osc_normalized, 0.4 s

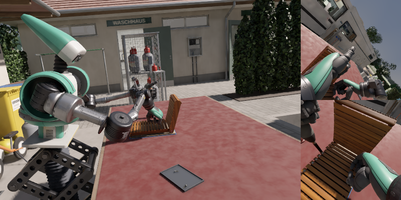R 502 120 68, -27 36 -89, 96 7 -26, 1, tips 17 36 106, 19 58 108, 7 44 74, -10 41 65, -21 39 60. L 518 201 240, -1 -100 4, -100 1 -6, 0, tips 67 -94 79, 22 -46 79, 5 -41 77, -11 -39 75, -29 -45 77. Base. Camera 358 -1040 481, 12 97 -22, 99 -14 -9

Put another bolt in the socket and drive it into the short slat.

[0.006, -0.064, 0.002, -0.062, 0.033, 0.069, 0.99, 0.000, 0.000, 0.000, 0.000, 0.000, 0.000, 0.000, 0.000, 0.000, 0.000, 0.000, 0.000, 0.000, 0.000, 0.000, -0.002, -0.001, 0.018, 0.000, 0.000, 0.000, 1.00, 0.000, 0.000, 0.000, 0.000, 0.000, 0.000, 0.000, 0.000, 0.000, 0.000, 0.000, 0.000, 0.000, 0.000, 0.000, 0.000, 0.000, 0.000]
